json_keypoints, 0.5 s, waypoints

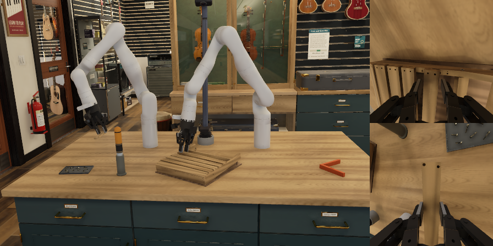R 287 -538 165, -1 31 -95, -2 -95 -31, 31. L 333 -83 81, 18 -15 -97, -85 48 -23, 39. Camera 2002 176 633, -96 -14 -24, -14 99 -4
{"right": {"points": [287.9, -575.5, 278.8, 287.5, -514.0, 172.7, 286.3, -562.0, 156.9]}, "left": {"points": [311.4, -65.3, 197.3, 308.0, -69.2, 73.9, 357.8, -97.2, 87.4]}}

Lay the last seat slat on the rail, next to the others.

{"right": {"points": [320.5, -536.3, 302.3, 327.4, -465.5, 203.4, 311.8, -500.4, 186.2]}, "left": {"points": [322.1, -73.6, 197.2, 319.2, -77.8, 73.8, 369.0, -105.7, 87.5]}}
